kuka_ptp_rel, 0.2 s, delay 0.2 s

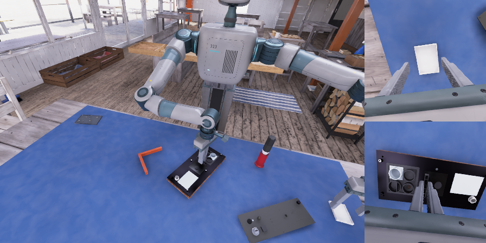R joints 62 14 -81 99 -118 96 15, 535 14 48, 2 -1 -100, 91 -42 2, 9. L joints 79 66 -106 69 -85 64 3, 581 639 35, 0 0 -100, 1 -100 0, 84. Torso joints 733. Base. Camera 1121 57 726, -77 -20 -61, -29 96 4

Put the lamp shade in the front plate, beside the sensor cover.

R: PTP_REL {A1 -0.20, A2 -0.05, A3 -0.15, A4 -0.22, A5 -0.23, A6 -0.25, A7 -0.08}
R: GRIP(7.5)
